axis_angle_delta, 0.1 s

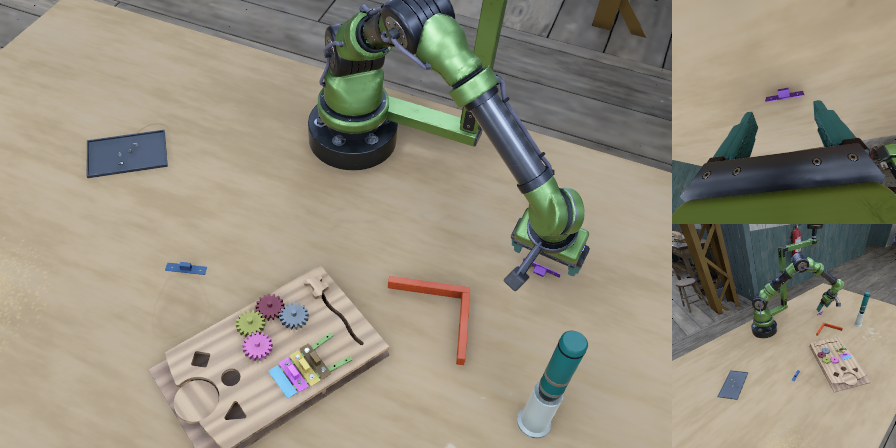R 168 413 63, -42 5 -91, -11 -99 -1, 80. Camera 936 397 993, -57 -26 -78, -42 91 0

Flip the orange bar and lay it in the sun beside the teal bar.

position: 0.1 -0.2 -0.9
